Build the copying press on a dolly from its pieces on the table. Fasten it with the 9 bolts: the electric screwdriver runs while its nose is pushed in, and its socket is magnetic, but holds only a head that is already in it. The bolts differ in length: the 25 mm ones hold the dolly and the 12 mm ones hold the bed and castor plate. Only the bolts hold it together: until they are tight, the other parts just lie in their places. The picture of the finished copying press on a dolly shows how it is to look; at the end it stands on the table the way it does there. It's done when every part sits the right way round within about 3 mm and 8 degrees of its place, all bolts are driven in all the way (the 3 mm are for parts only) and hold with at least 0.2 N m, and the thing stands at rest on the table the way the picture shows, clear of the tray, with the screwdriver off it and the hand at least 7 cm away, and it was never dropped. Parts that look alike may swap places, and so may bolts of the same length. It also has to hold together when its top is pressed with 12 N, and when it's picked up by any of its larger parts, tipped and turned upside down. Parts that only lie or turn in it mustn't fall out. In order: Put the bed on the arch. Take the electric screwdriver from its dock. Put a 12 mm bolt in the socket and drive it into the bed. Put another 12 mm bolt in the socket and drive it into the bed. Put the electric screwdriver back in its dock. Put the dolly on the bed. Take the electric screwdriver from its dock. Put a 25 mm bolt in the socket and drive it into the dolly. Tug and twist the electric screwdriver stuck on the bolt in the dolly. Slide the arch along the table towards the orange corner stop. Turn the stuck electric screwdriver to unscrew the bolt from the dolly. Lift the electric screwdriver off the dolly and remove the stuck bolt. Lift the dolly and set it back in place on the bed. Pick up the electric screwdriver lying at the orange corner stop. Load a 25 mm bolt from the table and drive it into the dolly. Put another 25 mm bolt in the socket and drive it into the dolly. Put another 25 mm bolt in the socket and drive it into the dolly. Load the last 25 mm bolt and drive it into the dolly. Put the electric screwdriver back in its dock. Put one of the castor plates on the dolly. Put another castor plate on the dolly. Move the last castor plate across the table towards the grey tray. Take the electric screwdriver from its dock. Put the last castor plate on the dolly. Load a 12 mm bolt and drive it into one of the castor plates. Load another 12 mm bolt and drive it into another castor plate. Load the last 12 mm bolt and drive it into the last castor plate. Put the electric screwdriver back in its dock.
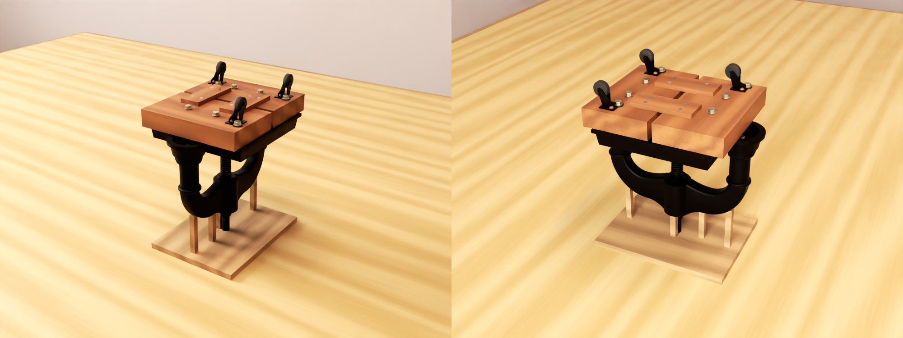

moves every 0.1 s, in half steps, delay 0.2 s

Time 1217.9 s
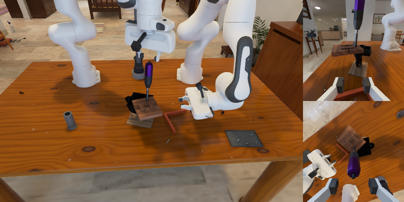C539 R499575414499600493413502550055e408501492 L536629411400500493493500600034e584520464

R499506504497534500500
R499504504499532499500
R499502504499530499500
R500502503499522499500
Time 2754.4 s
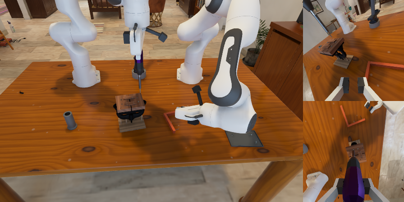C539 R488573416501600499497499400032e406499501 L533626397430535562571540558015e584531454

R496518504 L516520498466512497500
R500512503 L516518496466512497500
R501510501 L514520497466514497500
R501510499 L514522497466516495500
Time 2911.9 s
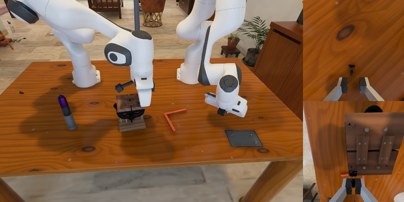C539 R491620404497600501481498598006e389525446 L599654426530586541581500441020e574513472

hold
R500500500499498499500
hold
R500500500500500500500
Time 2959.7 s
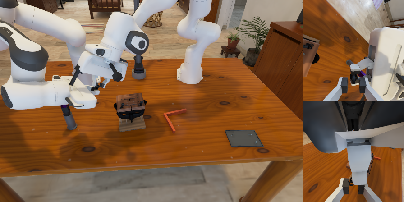C539 R446602399573533559563500422015e337546457 L448598398463584460436446446020e546510484

hold
hold
L500500500500500500491
hold
hold
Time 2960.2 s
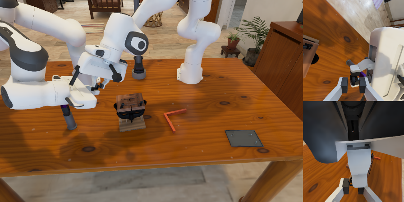C539 R446602399573533559563500422015e337546457 L448598397463584460436446446020e545510484

hold
L500500500500500500495
hold
L500500500500500500497
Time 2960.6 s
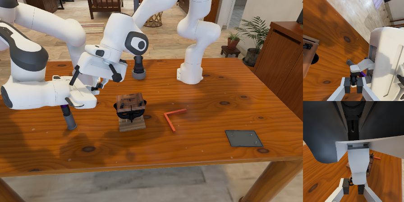C539 R446602399573533559563500422015e337546457 L448598397463584460436446446006e545510484

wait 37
R500500500499500499514
R500500500500500497512
hold
R500500500500500500500
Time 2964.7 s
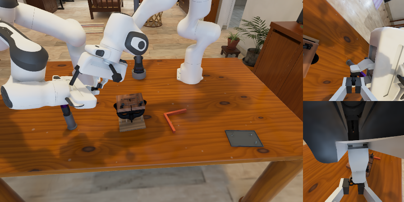C539 R446602399574533559563500422015e336546457 L448598397463584460436446446006e545510484

hold
hold
hold
hold
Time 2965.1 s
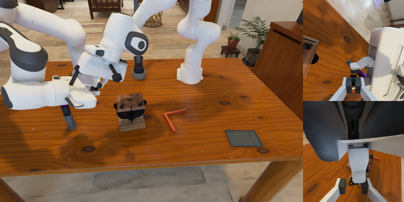C539 R446602399574532559563499422027e336546457 L448598397463584460436446446006e545510484

hold
R499498499
R496496496
R489494492499500501500 L501498499
R482492487497500503523 L503496500
R474490483492498503500 L507490504
R467490482486496506500 L511486508503496500500
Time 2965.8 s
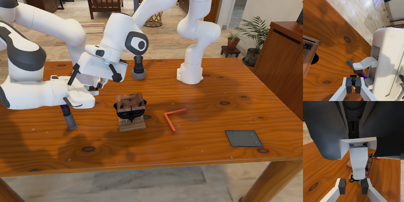C539 R444601397574533559563499422027e336546457 L448598397463584460436446446006e545510484

R465492485480496509500 L518480513507492499500
R465492490475494511500 L524478518513488499500
R465494496470492513500 L530478524516482498500
R465496499470490516500 L538486527518478498500
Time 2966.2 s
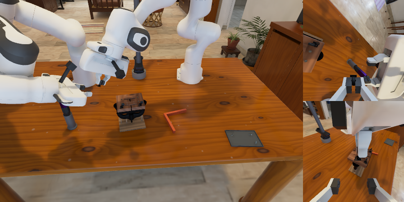C539 R437599394570543556565493424050e336543460 L451594399464585462438448441006e547508487

R465498504470490516500 L541494529520476497500
R466496509470488516500 L545504531520474497500
R463498509470488516500 L545512531520472494500
R466498509470488516500 L545516528520472494500
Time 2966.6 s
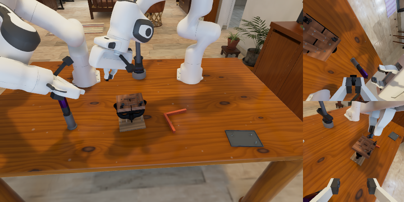C539 R429598394561563549572484432050e337535466 L459592406471590468449457425006e552504494

R465500510472488517500 L543520528520472494500
R465500513472486517500 L543522528518472496500
R465502513473486519500 L543524528517472494500
R466504512473486519500 L543526525516472493500
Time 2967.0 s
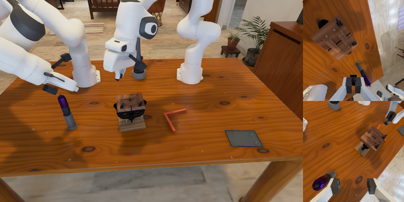C539 R422598396548579539580479443050e337528475 L469596412480595476466471411006e555502499

R466506512475484517500 L540530522517470491500
R463508514476484519500 L535534524517470491500
R465508516476484521500 L535536524514472491500
R466510517476484521500 L535540521514472491500
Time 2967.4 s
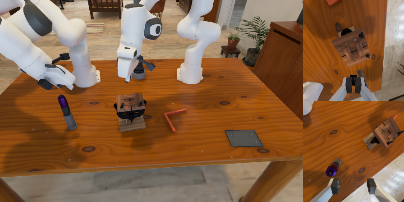C539 R413599399531592525589481459050e338521487 L478603418490599486489485402006e556501502

R466514514477484520500 L531542517513472490500
R469518511479484521500 L526546514513472490500
R476522510480484520500 L517544511511476491500
R482528510482486518500 L513540507507482493500
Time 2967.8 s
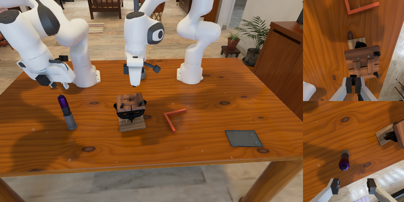C539 R407602402516598513595488471050e338519494 L485611421498600493507493400006e556501501

R486528509486488514500 L507532504504488496500
R492526506492492511500 L503528503503494497500
R494520500493496507500 L501518501501498499500
R497514500 L500510500
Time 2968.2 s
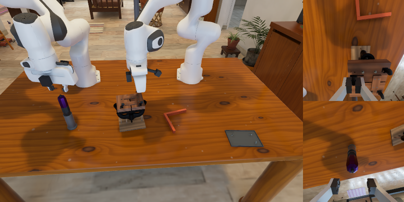C539 R403608404502600502598498483050e341516498 L487620423503600499520498402006e554503495

R499508499 L500504500
R500504500
hold
hold
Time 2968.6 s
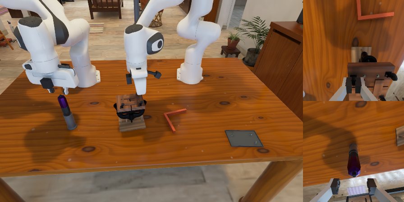C539 R403610404501600500599499483050e341516497 L487621423503600499520498402006e553504494

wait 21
R500506500 L500502500499500504500
R500514500 L500504500497500511500
R500526500 L499506499497500514500
R501536499e515492482 L499506499497500514500
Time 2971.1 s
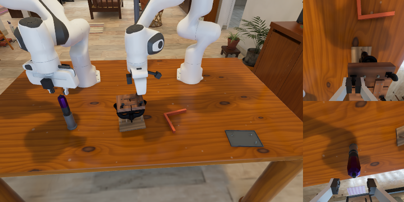C539 R403611404501600500599499483050e341516497 L487621423501600498520498402006e553504494

R501540501 L499508501497500511500
R500540500 L500506500
R500532500 L500504500
R500522500 L500504500
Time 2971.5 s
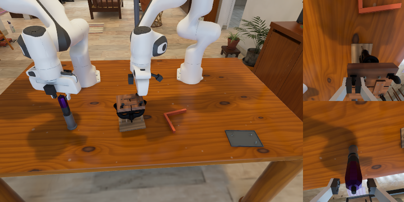C539 R403619404501600500599499483050e344514494 L487623423492600496520498402006e554503495

R500510500
hold
R500500500
R500500500500498500491
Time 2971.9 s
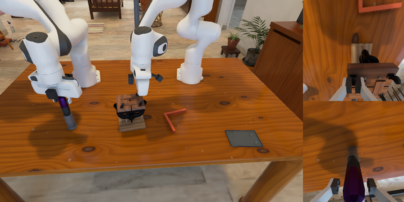C539 R403623404501600500599499483050e345514491 L487623423492600496520498402006e554503495

hold
R500500500500500500491
R500500500500502500491
R500500500500500500491
R500500500500500500491
